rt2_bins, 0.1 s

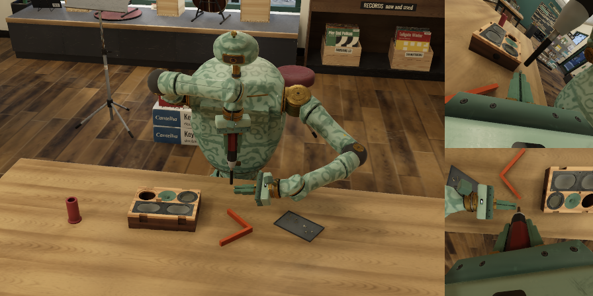R 506 39 257, 0 0 -100, 30 -95 0, 31. L 505 61 93, -9 -97 -22, -92 0 39, 2. Base. Camera 1923 235 1089, -85 -14 -50, -16 99 1

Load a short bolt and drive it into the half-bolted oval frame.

0 128 128 128 128 128 128 205 128 128 128 128 128 128 248 128 128 128
